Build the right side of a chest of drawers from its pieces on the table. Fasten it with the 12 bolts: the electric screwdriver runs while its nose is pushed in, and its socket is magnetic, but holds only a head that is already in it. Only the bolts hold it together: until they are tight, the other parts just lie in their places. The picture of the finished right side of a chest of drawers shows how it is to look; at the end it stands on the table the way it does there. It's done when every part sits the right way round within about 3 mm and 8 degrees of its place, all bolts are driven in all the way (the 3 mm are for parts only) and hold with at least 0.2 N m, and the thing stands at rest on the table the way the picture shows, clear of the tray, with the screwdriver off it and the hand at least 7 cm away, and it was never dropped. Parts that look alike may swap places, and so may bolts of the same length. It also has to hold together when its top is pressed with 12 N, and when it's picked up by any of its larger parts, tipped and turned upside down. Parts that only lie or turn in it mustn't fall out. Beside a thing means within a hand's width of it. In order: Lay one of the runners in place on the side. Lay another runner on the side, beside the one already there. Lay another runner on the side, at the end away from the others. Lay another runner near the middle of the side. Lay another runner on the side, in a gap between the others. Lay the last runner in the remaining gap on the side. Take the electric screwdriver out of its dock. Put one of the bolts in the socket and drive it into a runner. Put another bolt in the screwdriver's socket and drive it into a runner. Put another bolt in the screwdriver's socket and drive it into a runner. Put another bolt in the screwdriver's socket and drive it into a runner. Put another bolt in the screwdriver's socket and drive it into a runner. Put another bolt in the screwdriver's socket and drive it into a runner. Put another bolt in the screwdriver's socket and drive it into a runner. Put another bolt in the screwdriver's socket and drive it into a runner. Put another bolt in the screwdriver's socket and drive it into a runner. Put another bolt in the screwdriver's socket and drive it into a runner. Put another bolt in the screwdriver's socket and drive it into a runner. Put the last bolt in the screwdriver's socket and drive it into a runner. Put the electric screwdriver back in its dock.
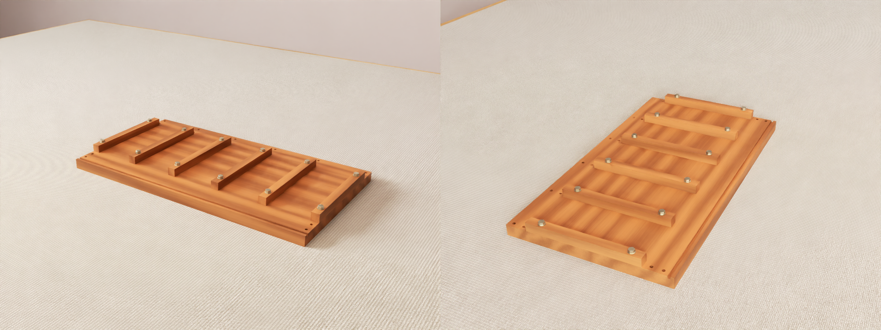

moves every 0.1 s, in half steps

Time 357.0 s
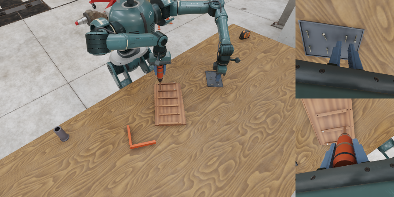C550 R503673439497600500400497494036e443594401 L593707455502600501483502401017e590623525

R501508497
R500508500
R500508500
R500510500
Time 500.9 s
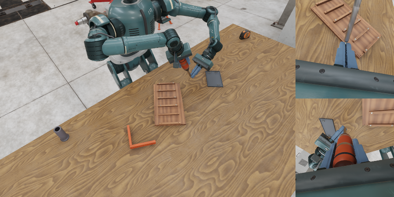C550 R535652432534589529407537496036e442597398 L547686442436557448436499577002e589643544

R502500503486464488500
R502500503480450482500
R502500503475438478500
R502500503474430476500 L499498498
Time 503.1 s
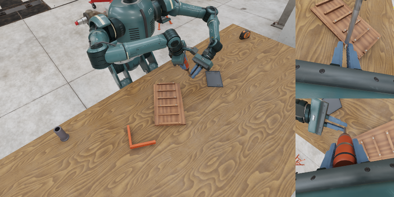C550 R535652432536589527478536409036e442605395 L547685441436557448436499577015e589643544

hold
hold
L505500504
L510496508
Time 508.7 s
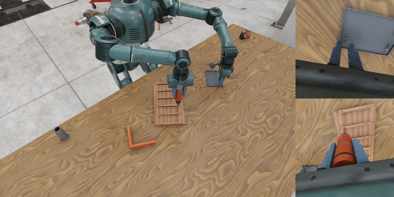C550 R524669394498600499400498494036e450600399 L597706449498600499511502599017e589636523

R501500502
hold
R498500501
R498502501
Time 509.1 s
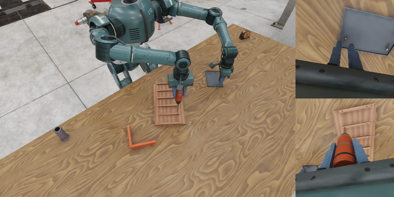C550 R524670394498600499400498494036e450600399 L597706449498600499511502599017e589636523

R500502500
R502502499
R500500500
R498500501
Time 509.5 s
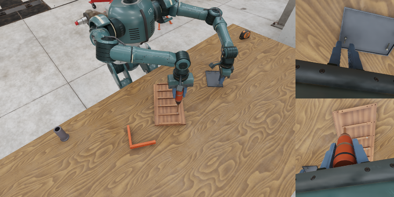C550 R524671394498600500400498494036e450601399 L597706449498600499511502599017e589636523

R498500501
R500500500
R500502500
R500502500
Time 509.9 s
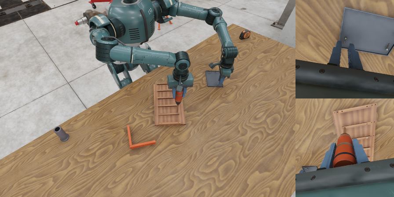C550 R524671394498600499400498494036e450601399 L597706449498600499511502599017e589636523

R500502500
R501502502
R501502502
R500502500
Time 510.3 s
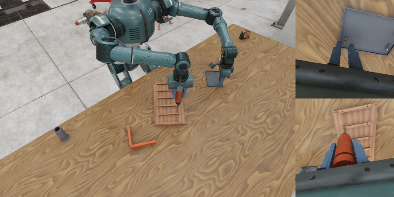C550 R524672394498600499400498494036e450601399 L597706449498600499511502599017e589636523

R500502500
R500502500
R500502500
hold
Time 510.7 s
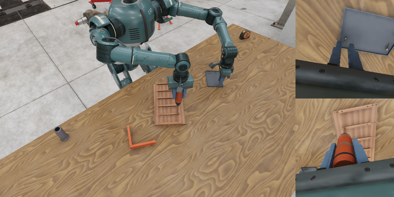C550 R524673394498600499400498494036e450602399 L597706449498600498511502599017e589636523

R500500500500500500500
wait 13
R500502500
hold
R500504500
R498506501
R498508501
R498510501
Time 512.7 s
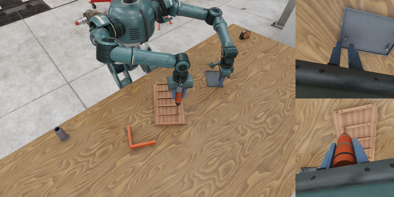C550 R524673394498600499400498494036e450602398 L597706449498600498511502599017e589636523

R500512500 L500502500502500499497
L499506498
L496510498500500500500
L495514499
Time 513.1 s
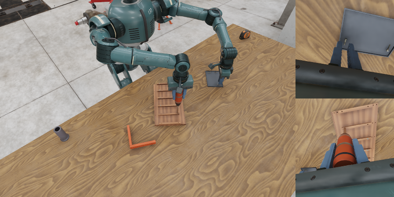C550 R524674394498600499400498494036e450602398 L597708449498600499511501599014e589636522

R500510500e504498502 L496516500
R499510498 L496518500e499500498
L497516499
L500512500
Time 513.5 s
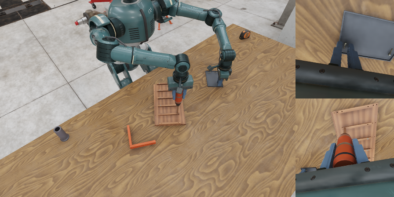C550 R524674394498600499400498494036e451601399 L596711449498600499511501599014e588637522

R497510499 L502510499
R499510498 L502506499
hold
hold
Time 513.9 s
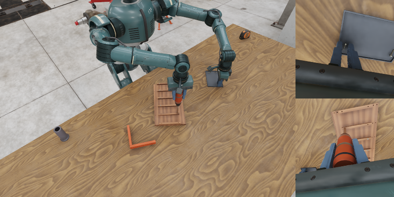C550 R524674394498600500400498494036e451602399 L596712449498600499511501599014e588637521

R500510500 L500502500500500500494
hold
hold
hold
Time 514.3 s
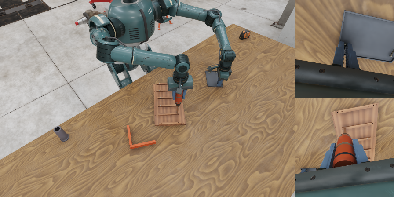C550 R524674394498600499400498494036e451602399 L596712449498600498511502599007e588637521

L500502500501500502497
hold
hold
L500502500500500500509
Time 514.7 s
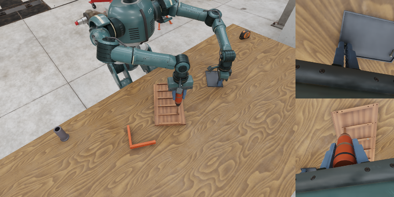C550 R524674394498600499400498494036e451602399 L596712449498600499511501599006e588637521

R500510500 L501502502
L500502504
L502502508
L502502508
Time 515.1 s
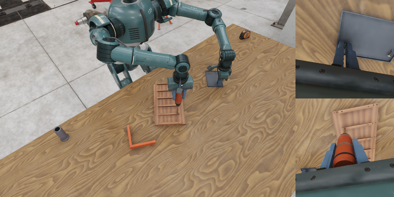C550 R524675394498600499400498494036e451602399 L596712450498600499511502599007e588637522

L502502503500500500514
L501500502502500499504
R500510500
hold
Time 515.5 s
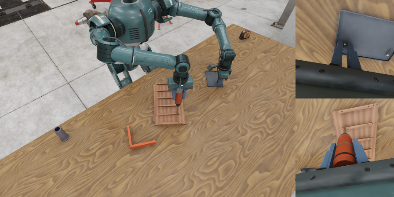C550 R524675394498600499400498494036e451602399 L596712451498600499511501599011e589637523

hold
hold
hold
L502502499
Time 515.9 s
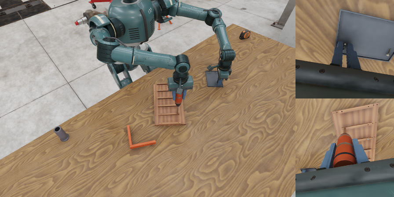C550 R524675394498600499400498494036e451602399 L596712451498600499511501599011e589637523

hold
L503504498
L505504497
R500510500 L505504497
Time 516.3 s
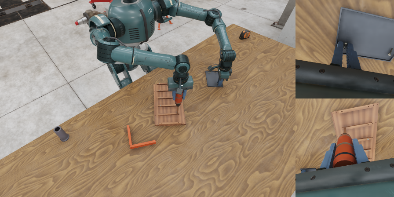C550 R524675394498600499400498494036e451602399 L597712450498600499511501599011e588637522

L506506499
L506506499
hold
R501508497 L504504500
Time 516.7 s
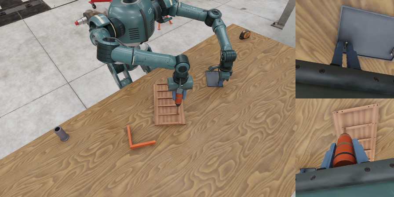C550 R524675394498600499400498493036e451602399 L598713450498600499511501599010e588638522

L504504500500500500500
hold
R500510500
L503504501500500500490
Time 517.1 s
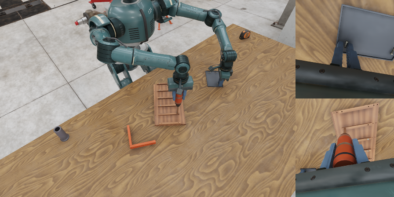C550 R524675394498600499400498494036e451602399 L598713450498600499511501599010e588638522

hold
hold
hold
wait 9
R501506497
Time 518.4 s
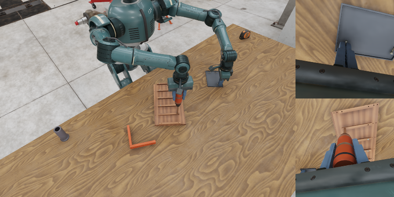C550 R524675394498600499400498494036e451602399 L598713450498600499511501599002e588638522

R501504497
R498502497502500499500
R494498494503500493500
R487498489509500488500
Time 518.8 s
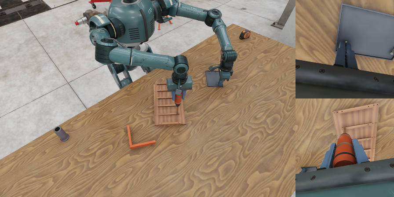C550 R523674393501600502400501494036e449602398 L598713450498600499511501599002e588638522

R482500485513500483500
R477502481515500479500
R476502480517500478500
R476504480517500478500
